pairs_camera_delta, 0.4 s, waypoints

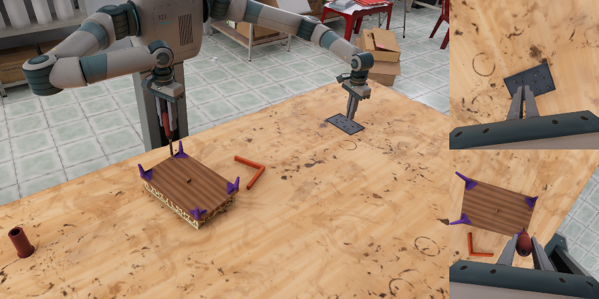R -196 -88 1255, 0 79 62, -81 -36 46, 36. L 556 -149 1596, 3 78 63, -36 -57 73, 6. Base. Camera 1684, 0 -79 -62

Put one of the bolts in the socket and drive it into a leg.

R: position x=+0 y=+4 z=+6 grip=-36 | L: position x=+0 y=+0 z=+0 grip=+1 | base forward=+0 left=+0 turn_left=+0.0
